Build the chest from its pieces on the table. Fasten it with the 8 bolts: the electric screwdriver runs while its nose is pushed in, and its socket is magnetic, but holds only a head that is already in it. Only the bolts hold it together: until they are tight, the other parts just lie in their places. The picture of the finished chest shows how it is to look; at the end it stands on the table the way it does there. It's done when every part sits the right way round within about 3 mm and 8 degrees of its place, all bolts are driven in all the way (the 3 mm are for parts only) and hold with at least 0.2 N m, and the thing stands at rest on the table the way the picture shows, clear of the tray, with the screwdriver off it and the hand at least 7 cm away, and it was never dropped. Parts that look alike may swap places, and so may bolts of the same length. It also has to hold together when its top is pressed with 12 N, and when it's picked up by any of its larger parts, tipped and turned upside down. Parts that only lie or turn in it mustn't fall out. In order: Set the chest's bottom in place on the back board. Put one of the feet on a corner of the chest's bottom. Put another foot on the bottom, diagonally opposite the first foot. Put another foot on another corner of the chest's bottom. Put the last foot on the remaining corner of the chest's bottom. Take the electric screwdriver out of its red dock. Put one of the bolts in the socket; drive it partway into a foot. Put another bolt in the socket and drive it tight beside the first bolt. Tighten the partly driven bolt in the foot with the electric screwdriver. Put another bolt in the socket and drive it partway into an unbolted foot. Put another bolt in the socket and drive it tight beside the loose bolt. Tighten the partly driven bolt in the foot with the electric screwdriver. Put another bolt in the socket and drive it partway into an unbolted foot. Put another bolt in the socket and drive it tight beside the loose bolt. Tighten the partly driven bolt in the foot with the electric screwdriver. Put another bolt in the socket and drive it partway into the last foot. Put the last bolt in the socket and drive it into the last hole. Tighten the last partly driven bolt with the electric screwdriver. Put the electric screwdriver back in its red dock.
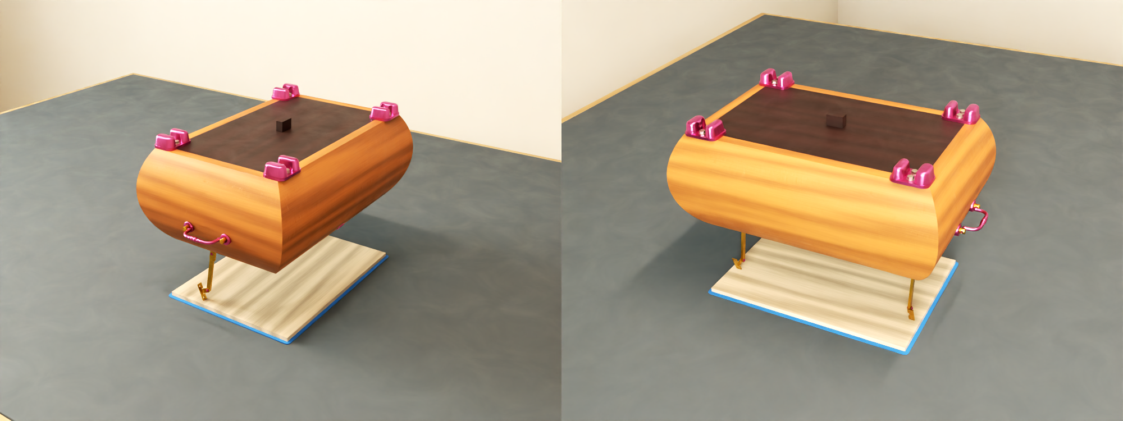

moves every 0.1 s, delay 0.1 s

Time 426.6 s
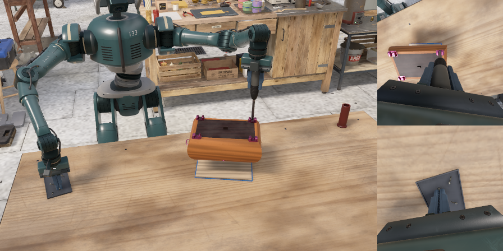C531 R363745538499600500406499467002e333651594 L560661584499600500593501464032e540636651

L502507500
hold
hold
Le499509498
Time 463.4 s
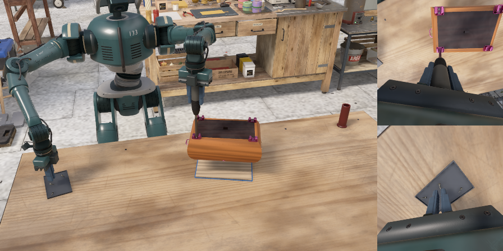C531 R356737544500600500512500599007e323642598 L502659552500600502593501464032e513619625

L501500500
L501499500499500500500
L501499501
hold
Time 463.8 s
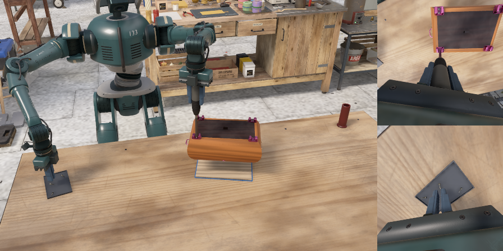C531 R356737544500600500512500599007e323642598 L502659552499600502593502464032e513619625

L500499500
hold
hold
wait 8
L500501500
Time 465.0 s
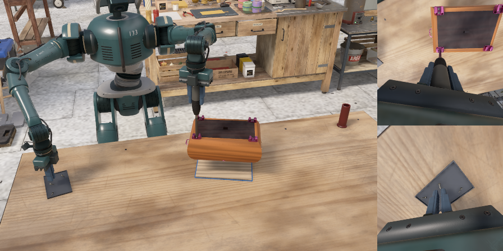C531 R356737544500600500512500599007e323642598 L502659553499600501593501464032e513619626

L500504500
L501507500
L501507500
L501506500
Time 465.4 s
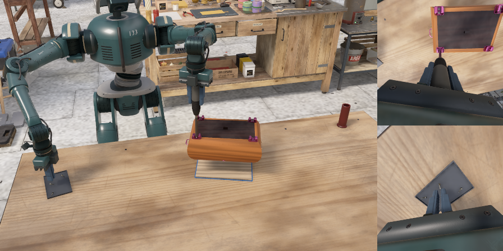C531 R356737544500600500512500599007e323642598 L502660553499600501593501464032e514619626

L501506500
L501507500
hold
L501507499
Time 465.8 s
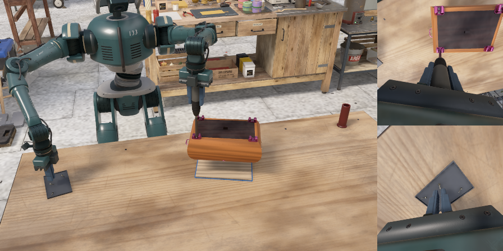C531 R356737544500600500512500599007e323642598 L502660553499600501593501464032e514620626

hold
L501507499
L502507499
L502508499
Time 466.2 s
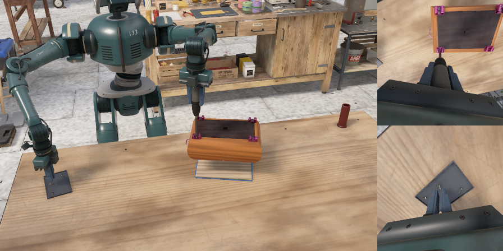C531 R356737544500600500512500599007e323642598 L502660553499600501593501464032e514620626

hold
L501508500
hold
hold
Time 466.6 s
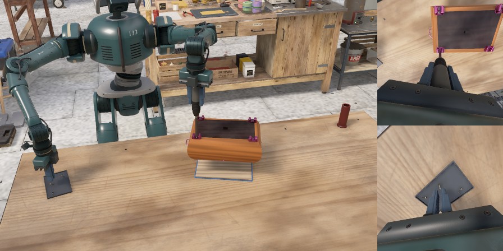C531 R356737544500600500512500599007e323642598 L502660553499600501593501464032e514620626

hold
hold
hold
hold
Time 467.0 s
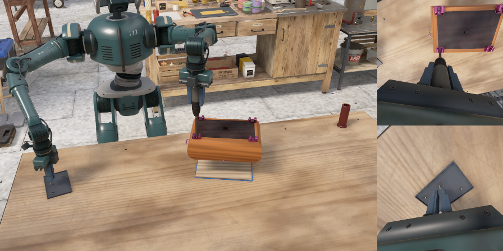C531 R356737544500600500512500599007e323642598 L502660553499600501593501464032e514620626

Le500537491
hold
L503505499
L503501499
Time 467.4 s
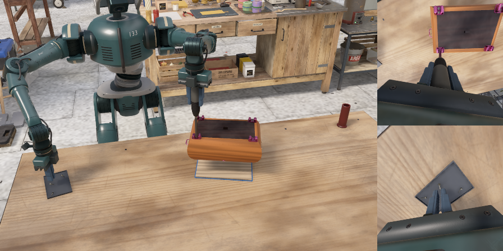C531 R356737544500600500512500599007e323643598 L502661553500600501593501464032e514627624

L501495499
L501491499
L500487499
L498483498
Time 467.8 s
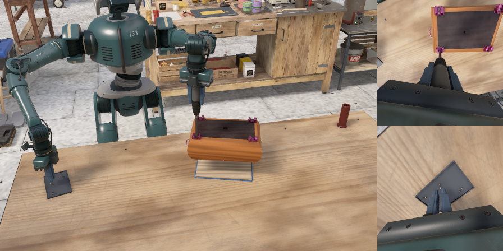C531 R356737544500600501512499599007e323643598 L503658552499600502593502464032e513628623

L497488498
hold
hold
L500499501
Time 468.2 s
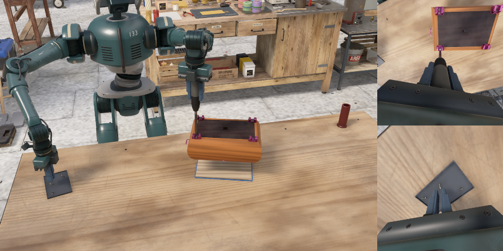C531 R356737544500600500512500599007e323643598 L502654552499600501593501464032e510625622

hold
hold
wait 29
R500502500
R500508500
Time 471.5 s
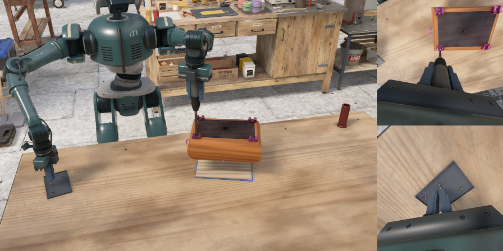C531 R356737544500600500512500599007e323643598 L502654552499600501593501464032e510625622

R501514500
R501515500
R501511499
R500508500 L500499500
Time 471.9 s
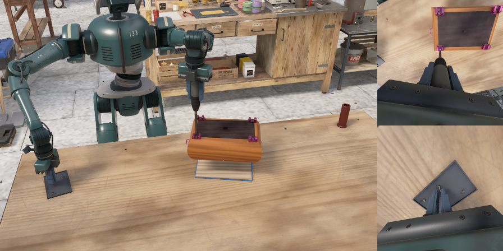C531 R356742544500600501512499599007e325646597 L502654552499600501593501464032e511625622

R500506500
hold
R500501500
R500501500500500500493
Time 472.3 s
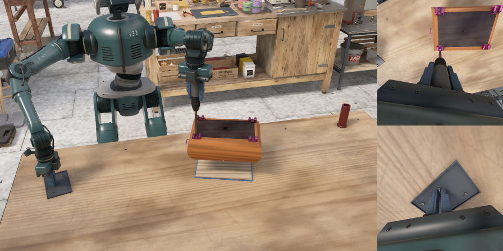C531 R356745544500600501512499599007e325647597 L502654552499600501593501464032e510625622

hold
hold
hold
hold
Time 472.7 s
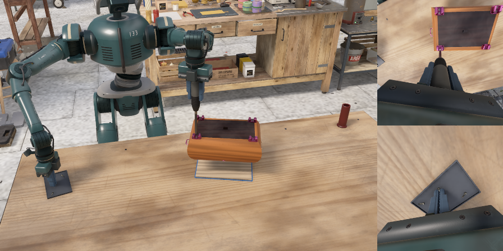C531 R356745544500600500512500599002e326647597 L502654552499600501593501464032e510625622

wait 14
R500499500 L498498501
R501492500500498499500 L493496504
R506484501500494497500 L486492509
R519480505499484492500 L477487516e509492507
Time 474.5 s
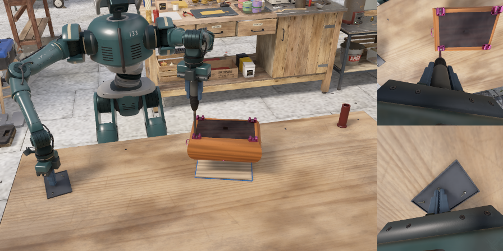C531 R357743544501600500509499600002e325647597 L500654553499600501593501464032e511625623

R532479508498474488500 L469483521e510484509
R541479510496467485500 L463481524e507477511
R545481511494465484500 L461481526e503474511
R546481512492465483500 L464482525e500474510
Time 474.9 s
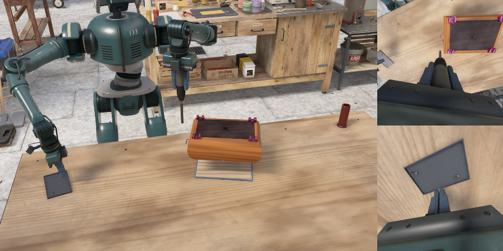C531 R371734547519598500471505596002e321643599 L486647561500600501593501464032e514619626

R547480511490465483500 L469484522e498476509
R547480511488466483500 L479492515
R548481511486467483500 L488498508
R547481511483468483500 L495500503
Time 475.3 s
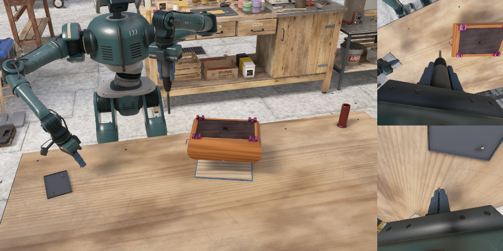C531 R390726552542591501433530568002e319645600 L475642569500600501593501464032e514611630

R547480511481469483500 L497500502
R547479511479470483500
R548479511478471483500 L499499501
R548479511476473483500
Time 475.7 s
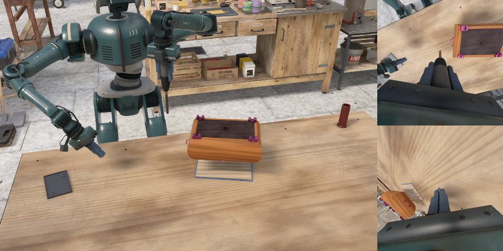C531 R410718556562578501423561521002e320650600 L474643570499600501593501464032e514611630

R547479510475474483500
R546479510473476483500
R545480510472478484500
R545479511470480483500
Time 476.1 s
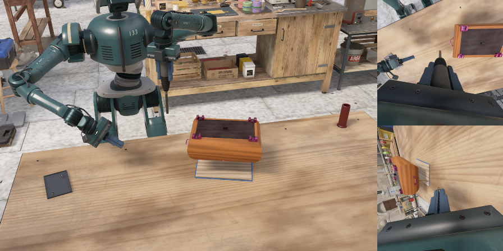C531 R430709560579561501442576469002e324658600 L474643570499600501593501464032e514611630

R545478511469481483500
R545477511468483483500
R545477511467485483500
R544479511466488483500
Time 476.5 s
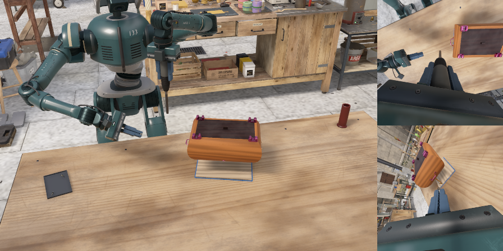C531 R449700565592540501474561425002e332669600 L474643570499600501593501464032e514611630

R543480511465490483500
R540480510466492484500
R536481509470494486500
R527486507478496490500
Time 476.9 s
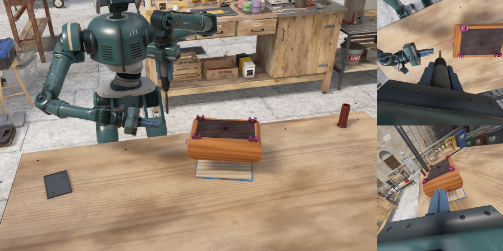C531 R467691569598518501497521402002e345682603 L474643570499600501593501464032e514611630

R517491505486498493500
R509495502492499496500
R504498502496500498500
R502498501
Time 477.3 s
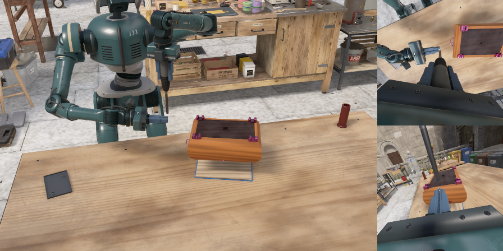C531 R474687571600509501501502400002e353688606 L474643570499600501593501464032e514611630

R501499500499500500500
R501499500
hold
hold
hold
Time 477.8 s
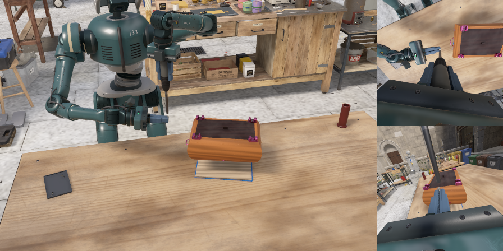C531 R475687571600509501501501400002e354688606 L474643570499600501593501464032e514611630

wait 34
L500503502
L500508503
L500510503
L500508502
L500506501
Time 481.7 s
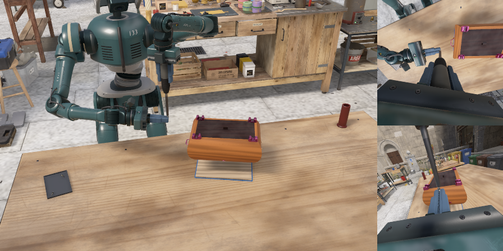C531 R475687571600509501501501400002e354688606 L474646571499600501593501464032e516612630

L500506501e502500501
L500508500
R500496500 L500509500
L500508500
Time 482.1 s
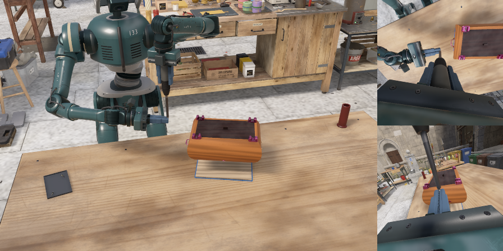C531 R475688571600510501501501400002e354688606 L474648571499600501593501464032e517612630

hold
L500505500
hold
L500501500
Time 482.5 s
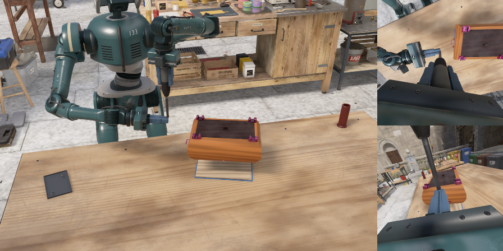C531 R474688571600510501501501400001e354688606 L474649571499600501593501464032e517613630

L500498500
L500497500
L499499500
hold
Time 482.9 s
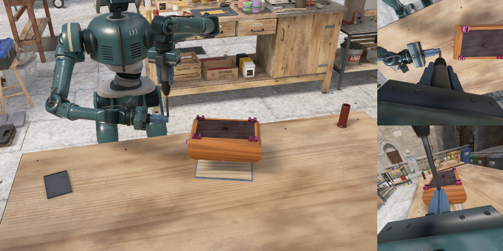C531 R475687571600509501501501400002e354688606 L474647571499600501593501464032e517612630

hold
hold
hold
hold
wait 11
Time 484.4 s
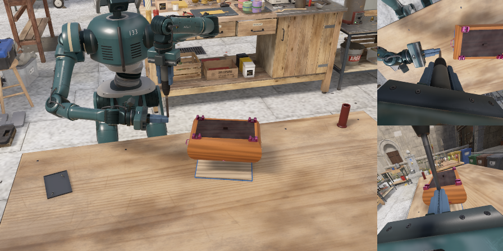C531 R475687571600509501501501400002e354688606 L474647571500600501593501464032e516612630

hold
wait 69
R500499500500500499514
R500499500500500499506 L500500500
R500499500500500500507 L500499500
